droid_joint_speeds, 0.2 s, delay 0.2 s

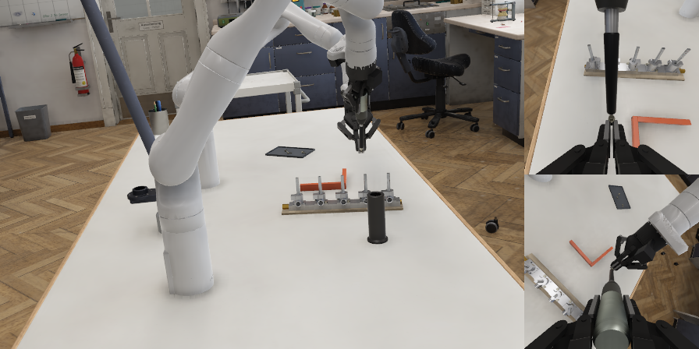R joints 3 35 -43 83 2 48 93, 512 65 270, 6 51 -86, 76 53 38, 32. L joints -40 64 -68 95 25 50 73, 527 185 119, -7 -60 -80, -99 12 0, 3. Camera 217 -1520 623, 1 95 -31, 99 -4 -10

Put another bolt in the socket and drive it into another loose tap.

[0.01, 0.02, 0.01, 0.00, 0.01, -0.02, 0.00, 0.74, 0.00, 0.00, 0.00, 0.00, 0.00, 0.00, 0.00, 1.00]
